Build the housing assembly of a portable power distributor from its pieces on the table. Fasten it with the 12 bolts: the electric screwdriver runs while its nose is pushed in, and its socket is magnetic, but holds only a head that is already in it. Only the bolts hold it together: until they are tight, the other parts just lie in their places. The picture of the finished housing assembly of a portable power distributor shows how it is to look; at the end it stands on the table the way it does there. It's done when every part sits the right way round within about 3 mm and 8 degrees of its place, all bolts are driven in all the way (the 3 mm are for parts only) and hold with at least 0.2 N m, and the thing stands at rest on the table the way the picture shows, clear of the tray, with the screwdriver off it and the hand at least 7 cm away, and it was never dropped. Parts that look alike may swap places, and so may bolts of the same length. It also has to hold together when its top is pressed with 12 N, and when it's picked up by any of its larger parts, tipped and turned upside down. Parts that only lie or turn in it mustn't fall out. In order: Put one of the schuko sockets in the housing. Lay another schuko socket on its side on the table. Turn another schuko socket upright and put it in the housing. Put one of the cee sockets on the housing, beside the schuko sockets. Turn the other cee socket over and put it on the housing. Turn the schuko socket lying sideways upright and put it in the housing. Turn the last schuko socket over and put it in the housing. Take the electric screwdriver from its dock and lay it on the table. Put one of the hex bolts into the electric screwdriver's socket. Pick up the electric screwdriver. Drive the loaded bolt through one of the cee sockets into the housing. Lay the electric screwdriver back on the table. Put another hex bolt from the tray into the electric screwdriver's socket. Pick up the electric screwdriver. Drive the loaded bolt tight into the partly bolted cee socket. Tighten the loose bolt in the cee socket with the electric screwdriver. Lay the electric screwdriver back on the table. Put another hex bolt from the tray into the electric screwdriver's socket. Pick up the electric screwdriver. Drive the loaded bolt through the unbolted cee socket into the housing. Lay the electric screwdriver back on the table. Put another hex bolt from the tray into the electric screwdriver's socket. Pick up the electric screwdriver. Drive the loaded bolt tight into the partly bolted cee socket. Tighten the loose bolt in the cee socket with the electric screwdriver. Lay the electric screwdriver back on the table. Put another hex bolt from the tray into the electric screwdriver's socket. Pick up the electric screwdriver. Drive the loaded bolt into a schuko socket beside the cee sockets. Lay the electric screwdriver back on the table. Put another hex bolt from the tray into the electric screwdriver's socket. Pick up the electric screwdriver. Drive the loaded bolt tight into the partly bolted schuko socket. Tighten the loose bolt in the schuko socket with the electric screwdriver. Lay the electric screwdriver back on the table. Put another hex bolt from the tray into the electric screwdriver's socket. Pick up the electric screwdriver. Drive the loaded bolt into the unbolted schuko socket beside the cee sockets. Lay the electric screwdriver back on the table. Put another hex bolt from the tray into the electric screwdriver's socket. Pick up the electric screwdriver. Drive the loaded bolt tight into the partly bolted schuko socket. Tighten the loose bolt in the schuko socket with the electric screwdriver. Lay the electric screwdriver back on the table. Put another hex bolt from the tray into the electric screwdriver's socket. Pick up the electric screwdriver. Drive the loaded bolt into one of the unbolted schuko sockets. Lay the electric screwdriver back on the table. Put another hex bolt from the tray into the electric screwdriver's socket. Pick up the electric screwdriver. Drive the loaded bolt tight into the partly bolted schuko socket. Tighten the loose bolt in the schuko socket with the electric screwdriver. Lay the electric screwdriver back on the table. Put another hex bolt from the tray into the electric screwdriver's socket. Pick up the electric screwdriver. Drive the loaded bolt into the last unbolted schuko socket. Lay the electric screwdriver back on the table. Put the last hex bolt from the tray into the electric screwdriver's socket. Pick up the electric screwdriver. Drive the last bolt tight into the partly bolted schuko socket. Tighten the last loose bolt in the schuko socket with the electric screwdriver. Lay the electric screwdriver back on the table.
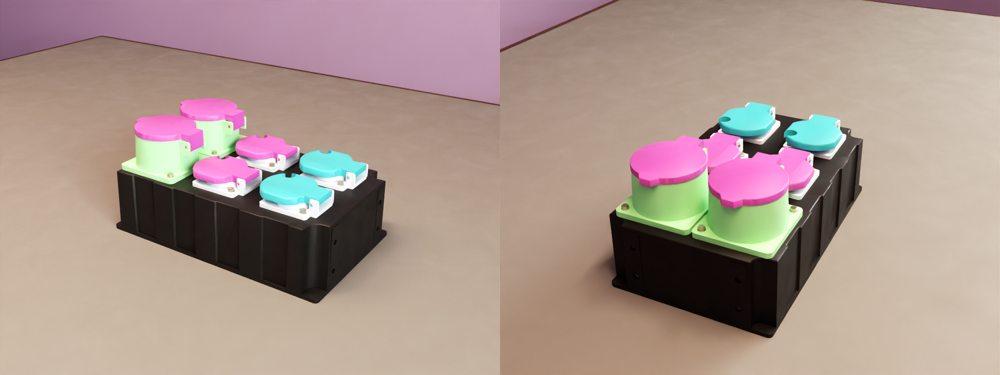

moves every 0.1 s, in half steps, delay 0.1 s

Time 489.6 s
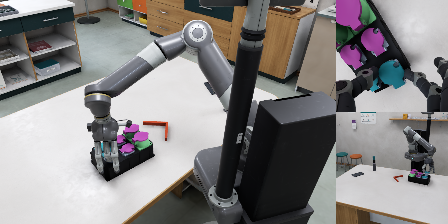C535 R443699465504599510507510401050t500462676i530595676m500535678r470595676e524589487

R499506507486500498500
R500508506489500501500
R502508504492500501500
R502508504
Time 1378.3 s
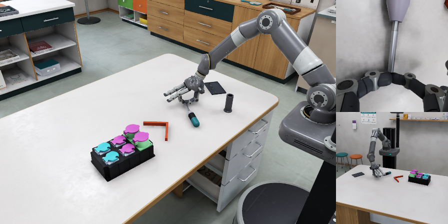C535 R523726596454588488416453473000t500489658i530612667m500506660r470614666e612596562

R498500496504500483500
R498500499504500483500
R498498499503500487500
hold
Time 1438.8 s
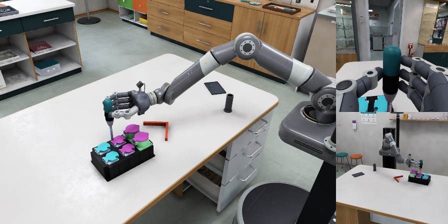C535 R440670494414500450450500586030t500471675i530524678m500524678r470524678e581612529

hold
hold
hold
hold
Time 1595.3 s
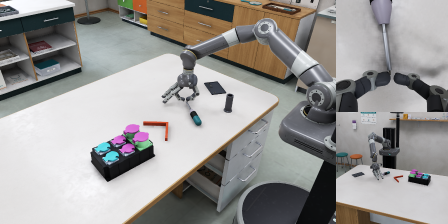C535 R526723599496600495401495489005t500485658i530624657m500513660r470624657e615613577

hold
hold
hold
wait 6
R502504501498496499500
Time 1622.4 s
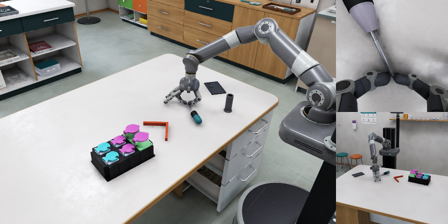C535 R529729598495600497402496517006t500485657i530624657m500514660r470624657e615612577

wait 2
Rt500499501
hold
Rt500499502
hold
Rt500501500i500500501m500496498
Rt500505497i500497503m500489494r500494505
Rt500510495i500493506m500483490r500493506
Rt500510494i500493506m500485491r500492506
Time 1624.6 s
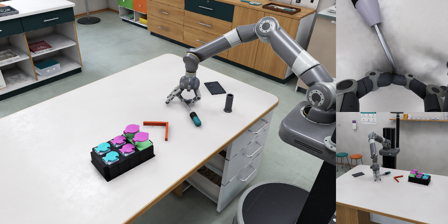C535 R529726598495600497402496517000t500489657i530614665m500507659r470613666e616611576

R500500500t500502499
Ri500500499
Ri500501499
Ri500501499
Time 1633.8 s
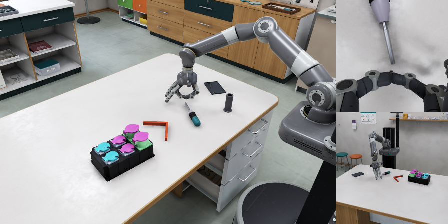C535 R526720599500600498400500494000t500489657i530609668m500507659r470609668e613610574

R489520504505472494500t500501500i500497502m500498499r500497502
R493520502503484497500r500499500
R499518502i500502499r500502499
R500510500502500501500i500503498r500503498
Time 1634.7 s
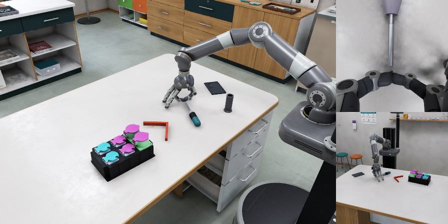C535 R523724600503600501403503476000t500489657i530609668m500507659r470610668e608616573

Rm500498499
Ri500501499
hold
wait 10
R502500501500508500500r500501499
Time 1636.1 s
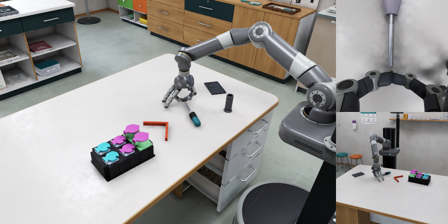C535 R524724599503600501403503476000t500489657i530612666m500507659r470612667e608616573

R503500505500516500500
R503498503500512500500
R501498496
R502500494
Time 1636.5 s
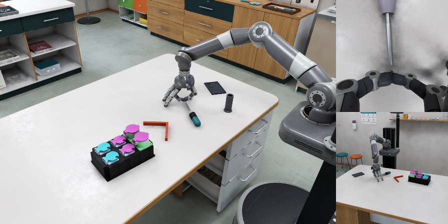C535 R524724600503600501401503484000t500489657i530612666m500507659r470613666e608616573

R501502496499500502500
R502502501496502507500
R502500501496500515500
R503500500495500519500
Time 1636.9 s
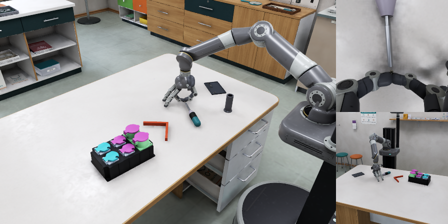C535 R524725599500600499401500484000t500489657i530612666m500507659r470613666e610615574

R503500500494500523500
R502500501492500525500
R503498500492500525500
R503500500492500525500
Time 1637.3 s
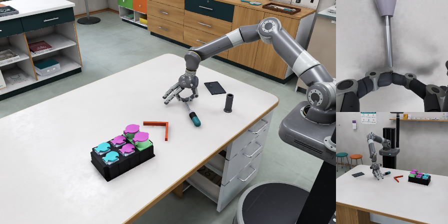C535 R524725599483598495403482484000t500489657i530612667m500507659r470613666e620613580

R503500500492500525500
R503500503492500525500
R503500503492500525500
R503502500494500523500
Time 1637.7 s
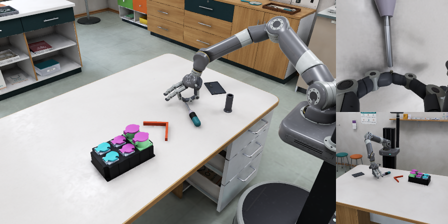C535 R524724599465593490408464486000t500489657i530612667m500507659r470613666e632613586

R503502500495500519500
R501502498495500512500
R500502500e515514510
R500500503
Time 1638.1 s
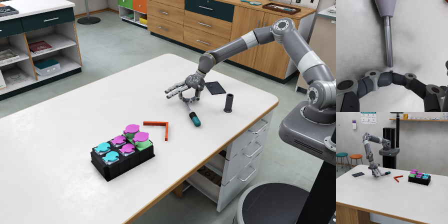C535 R524725599455588487413453487000t500489657i530612667m500507659r470613666e640617590

R500500506
R499498507
R496498507
R496500507
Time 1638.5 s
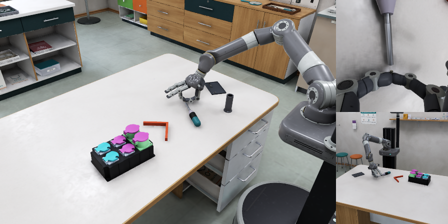C535 R524724600455588487413453487000t500489657i530612667m500507659r470613666e641618591

R498502506
hold
hold
R500498500
hold
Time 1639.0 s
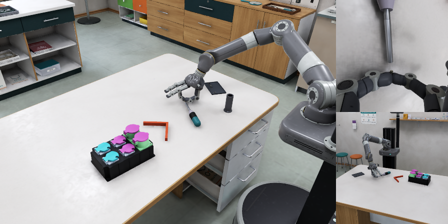C535 R524725601455588487413453487000t500489657i530612667m500507659r470613666e641619591

hold
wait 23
R501500498502498501500
R502500494503496500500
R503498490504494501500
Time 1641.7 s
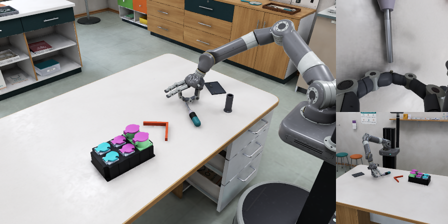C535 R524725601455588487413453486000t500489657i530612667m500507659r470613666e641619591

R503498487506490502500
R503500487506490502500
R503500487504490501500
R505500488504494501500
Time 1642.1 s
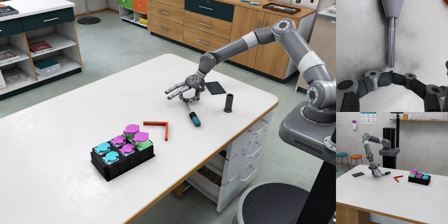C535 R524725598454588487415453478000t500489657i530612667m500507659r470613666e642617591

R505500491503498500500
R504500493
R501500496
R501500496500498497500
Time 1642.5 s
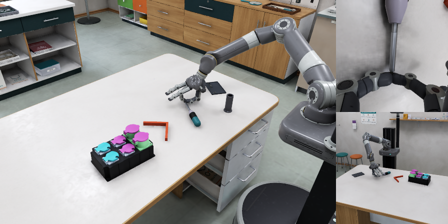C535 R525724597455588488415453476000t500489657i530612667m500507659r470613666e642616590

R500500494502498488500
R498500496504500483500
R497500495505500478500
R497498497508500475500
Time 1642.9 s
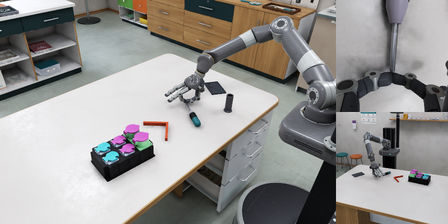C535 R525725596463592489411461474000t500489657i530612667m500507659r470613666e638614588

R498498496508500475500
R498498496508500475500
R498498496508500475500
R497500497508502475500
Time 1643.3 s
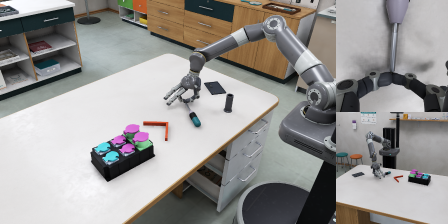C535 R525724596482598495406481472000t500489657i530612667m500507659r470613666e623611581

R498500496506500474500
R498500496506500474500
R498502496508500478500
R498500496506500484500
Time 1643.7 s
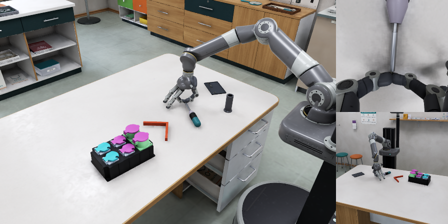C535 R525725596500600500404500472000t500489657i530612667m500507659r470613666e612612574

hold
R500500500
R499500502
R498500506
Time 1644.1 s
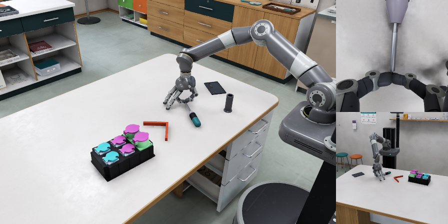C535 R525724596503600500404503472000t500489657i530612667m500507659r470613666e609613573

R499502510
R499502510
R499500507
R497500503
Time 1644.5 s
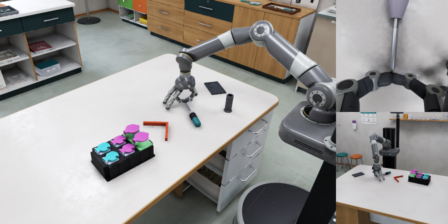C535 R525725598503600501404503472000t500489657i530612667m500507659r470613666e609614573

R499500502
hold
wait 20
R501500498
R501498496500502500500
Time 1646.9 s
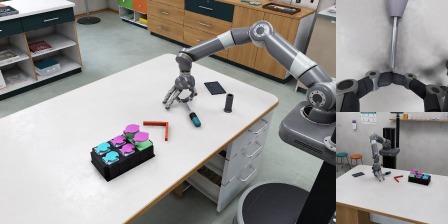C535 R525725598503600501404503472000t500489657i530612667m500507659r470613666e609614573

R502496491500504500500
R502496488500504500500
R502498491500504500500
R501498493
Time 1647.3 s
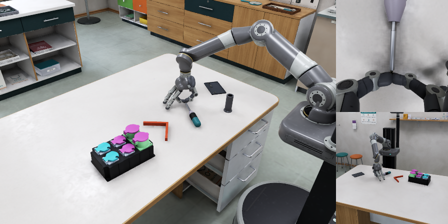C535 R525724596503600501403503475000t500489657i530612667m500507659r470613666e609613573

R502500494
R502500494
R501500496500500503500e509500508
R501500498498500509500
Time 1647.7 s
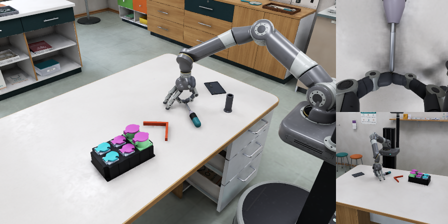C535 R525724595503600501403503476000t500489657i530612667m500507659r470613666e610612573

R503500500494500516500
R503498500493500520500
R503500500494500523500
R503500500494500526500
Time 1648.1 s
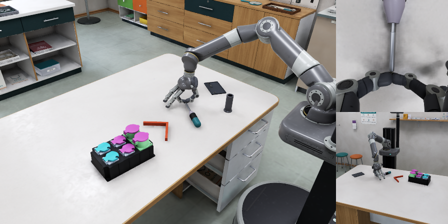C535 R525724595488599497404488476000t500489657i530612667m500507659r470613666e619611578

R503500500494500526500
R503500500492500525500
R503500500492500525500
R503500500492500525500
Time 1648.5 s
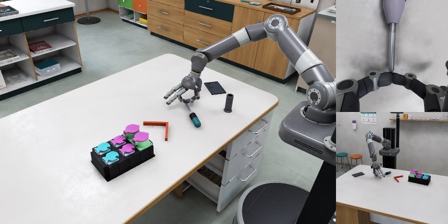C535 R525724595472596493407471477000t500489657i530612667m500507659r470613666e628610583

R504502498492500525500
R504502498492500522500
R501500498494500516500
R501500498498500509500
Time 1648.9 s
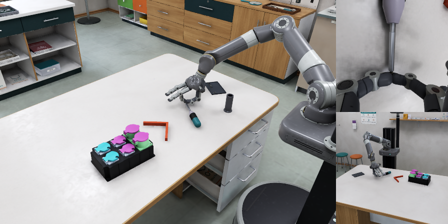C535 R526724595457589488413455479000t500489657i530612667m500507659r470613666e639613589

hold
R502500501
R499500504
R498500509
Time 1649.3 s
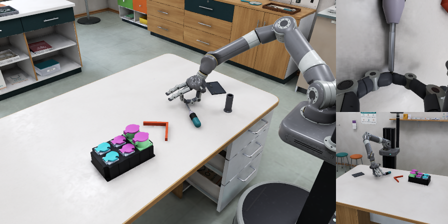C535 R525724595455588488414453479000t500489657i530612667m500507659r470613666e642615590

R497500510
R496500507
R498500506
hold
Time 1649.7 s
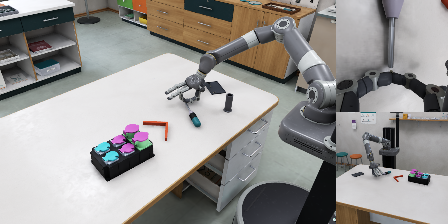C535 R525724597455588488414453479000t500489657i530612667m500507659r470613666e641615590

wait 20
R501500498
R502500494
R504500493
R505500491
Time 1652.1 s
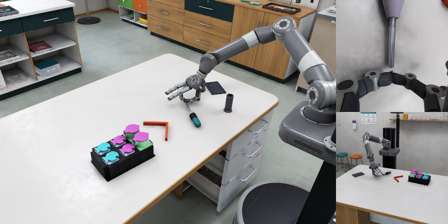C535 R525724597455588488414453479000t500489657i530612667m500507659r470613666e642615590

R504500493500498500500
R504500493
R502500494
hold
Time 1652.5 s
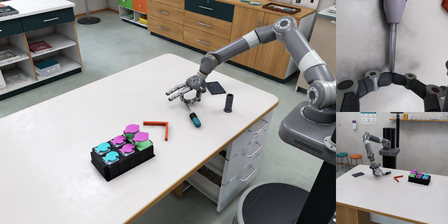C535 R526724595455588488415453478000t500489657i530612667m500507659r470613666e642614590

R500500494501500496500
R500500494502500488500
R498500496505500481500
R498500496506500477500
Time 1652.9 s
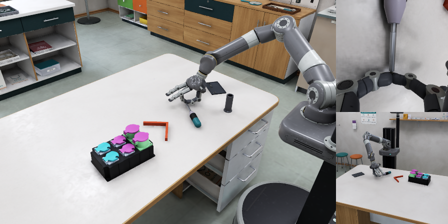C535 R526724595460591489412458478000t500489657i530612667m500507659r470613666e637612587

R498498496508500475500
R497498497508500475500
R497498497508500475500
R497498497506500474500
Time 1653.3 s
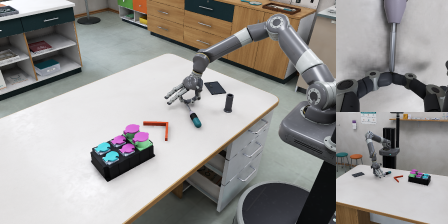C535 R526725595474596493407473476000t500489657i530612667m500507659r470613666e628610583

R497498497506500474500e447506473
R497498497508500475500
R497500497506500477500
R497498497507500480500
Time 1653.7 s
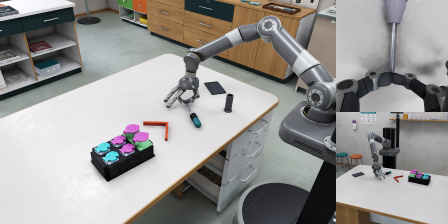C535 R526724594495600498403494475000t500489657i530612667m500507659r470613666e615611576

R498498499504500485500
hold
R500500500
R499500502
